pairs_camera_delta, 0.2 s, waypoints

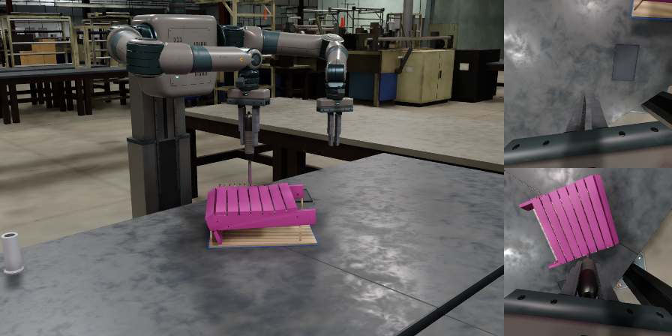R -9 -86 1701, 1 97 24, -90 -9 42, 30. L 309 -97 2012, 1 97 24, -97 6 -23, 12. Base. Camera 582, -1 -97 -24

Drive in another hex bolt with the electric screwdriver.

R: position x=-1 y=-1 z=+0 rotation rx=+0.1 ry=+0.0 rz=+0.0 grip=-30 | L: position x=+0 y=+0 z=+0 rotation rx=+0.1 ry=-0.2 rz=-0.2 | base forward=+0 left=+0 turn_left=+0.0
